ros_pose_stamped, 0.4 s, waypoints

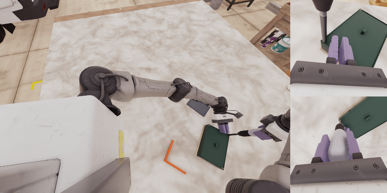R 691 32 1000, 9 -19 -98, -89 -46 1, 34. L 658 60 830, -2 -96 -26, -100 2 0, 7. Base. Camera 168 60 1457, 5 42 -91, 99 -12 0
right_pose: {position: {x: 0.6912, y: 0.0321, z: 1.0000}, orientation: {x: 0.850, y: -0.516, z: 0.087, w: 0.058}}
right_gripper: {position: 0.0341}
left_pose: {position: {x: 0.6580, y: 0.0605, z: 0.8304}, orientation: {x: 0.554, y: -0.569, z: 0.426, w: 0.433}}
left_gripper: {position: 0.0073}
base: {forward: 0.0000, left: 0.0000, turn_left: 0.000}

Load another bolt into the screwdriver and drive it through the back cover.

right_pose: {position: {x: 0.6902, y: 0.0322, z: 0.9950}, orientation: {x: 0.850, y: -0.516, z: 0.088, w: 0.057}}
right_gripper: {position: 0.0135}
left_pose: {position: {x: 0.6567, y: 0.0607, z: 0.8267}, orientation: {x: 0.557, y: -0.569, z: 0.423, w: 0.432}}
left_gripper: {position: 0.0088}
